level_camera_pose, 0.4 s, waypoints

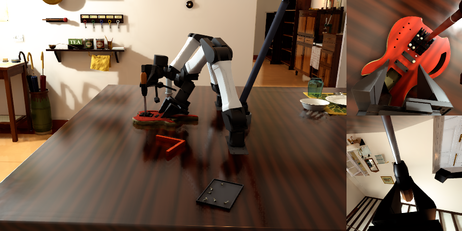R -137 333 1616, -35 -7 -93, 94 -4 -35, 27. L -50 462 1595, -51 85 -13, -25 0 97, 72. Camera 1262, 0 28 96, 100 -1 0
R466583654465493407594496465027 L487615649449585487475500597072

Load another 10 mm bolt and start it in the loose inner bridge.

R466583655464493407593497464016 L487615649449585488476500597072
